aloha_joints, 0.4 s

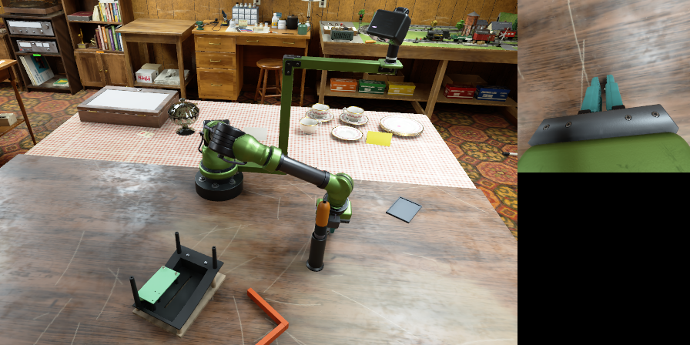R joints -12 64 66 96 -64 76 67, 185 372 777, -34 0 -94, 0 100 0, 14. Camera 1036 231 1515, -83 -7 -55, -10 99 2
[-0.215, 1.125, 1.150, 1.683, -1.115, 1.319, 1.161, 0.14]

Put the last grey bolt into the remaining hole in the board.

[-0.214, 1.098, 1.158, 1.691, -1.110, 1.326, 1.167, 0.29]
